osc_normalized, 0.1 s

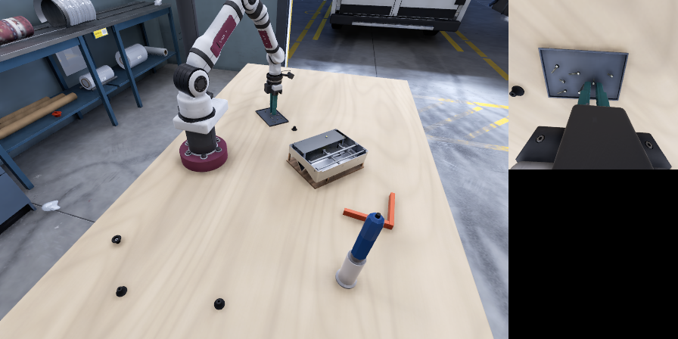R 162 384 16, 0 1 -100, -64 76 0, 10. Camera 400 -648 591, -23 71 -66, 95 30 0

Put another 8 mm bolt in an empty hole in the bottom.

[0.000, 0.000, 0.000, 0.000, 0.000, 0.000, 0.75]
